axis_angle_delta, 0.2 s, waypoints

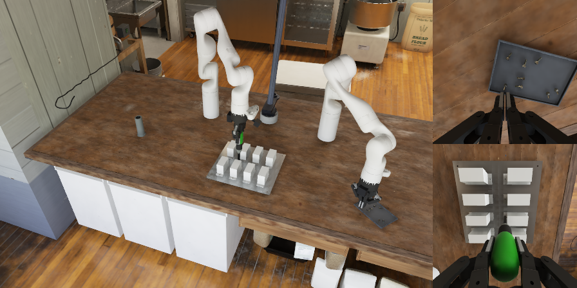R 456 -29 196, -1 -1 -100, 100 -2 -1, 34. L 528 535 45, 0 0 -100, 44 90 0, 2. Camera 1689 368 1190, -72 -30 -62, -36 93 -3

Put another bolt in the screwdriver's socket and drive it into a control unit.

right position: 0.0 0.0 -0.6; rotation: 0.50 -0.86 0.01 0.4; gripper: 2.5
left position: 0.0 0.0 0.0; gripper: 0.6
